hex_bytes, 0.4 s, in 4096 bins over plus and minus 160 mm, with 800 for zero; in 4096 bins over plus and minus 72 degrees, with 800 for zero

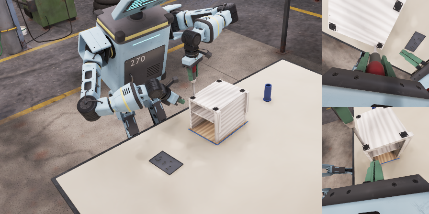R 3 1030 1506, 58 69 43, 59 0 -80, 2. L 71 950 1602, 0 100 2, -62 2 -78, 36. Base. Camera 1272, -6 57 82, 100 10 0

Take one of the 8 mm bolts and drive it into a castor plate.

800800800800800800FFF8007EF804800800800C3E800800800
